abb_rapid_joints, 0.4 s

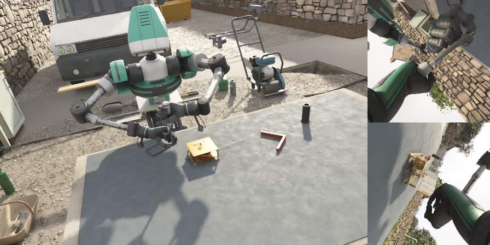R joints 69 55 -80 109 122 -5 -135, 577 -38 889, 91 33 -26, -34 94 0, 0, tips 17 41 105, 19 54 108, 7 43 71, -10 41 63, -22 40 57. L joints 109 22 -115 66 20 66 -23, 581 -92 1041, 36 -93 3, 92 36 14, 0, tips 35 -65 102, 20 -38 68, 5 -37 68, -9 -32 64, -22 -31 61. Torso joints 200. Base. Camera 1609 -162 1563, -87 16 -47, 26 96 -14
T_ROB_R: MoveAbsJ [69.2,55.0,-80.2,108.8,121.6,-4.8,-135.3], vmax, fine, tool0;
T_ROB_R: g_MoveTo 0.0;
T_ROB_R: Set_thumb [17.4,40.6,105.4];
T_ROB_R: Set_index [18.8,53.8,107.8];
T_ROB_R: Set_middle [6.5,43.4,70.8];
T_ROB_R: Set_ring [-10.2,40.9,63.4];
T_ROB_R: Set_little [-21.6,39.6,56.6];
T_ROB_L: MoveAbsJ [109.5,22.2,-114.9,65.9,19.8,65.8,-23.1], vmax, fine, tool0;
T_ROB_L: g_MoveTo 0.0;
T_ROB_L: Set_thumb [35.1,-65.3,102.0];
T_ROB_L: Set_index [20.2,-37.8,68.3];
T_ROB_L: Set_middle [5.3,-36.5,68.1];
T_ROB_L: Set_ring [-9.2,-32.0,63.6];
T_ROB_L: Set_little [-21.9,-31.0,60.5];
Set_torso [199.6];
Set_base [0.0,0.0,0.0];

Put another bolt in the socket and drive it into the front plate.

T_ROB_R: MoveAbsJ [68.7,54.8,-79.8,108.6,121.7,-4.9,-135.6], vmax, fine, tool0;
T_ROB_R: Set_thumb [17.3,40.8,105.3];
T_ROB_R: Set_index [19.3,53.4,107.1];
T_ROB_R: Set_middle [6.4,43.7,70.3];
T_ROB_R: Set_ring [-10.2,41.0,63.6];
T_ROB_R: Set_little [-21.1,39.6,55.9];
T_ROB_L: MoveAbsJ [109.1,19.8,-115.0,62.3,17.5,73.2,-25.8], vmax, fine, tool0;
T_ROB_L: Set_thumb [33.9,-69.4,99.5];
T_ROB_L: Set_index [21.8,-43.9,56.3];
T_ROB_L: Set_middle [6.3,-43.5,57.1];
T_ROB_L: Set_ring [-11.1,-42.0,54.7];
T_ROB_L: Set_little [-22.6,-41.7,48.0];
Set_torso [200.7];
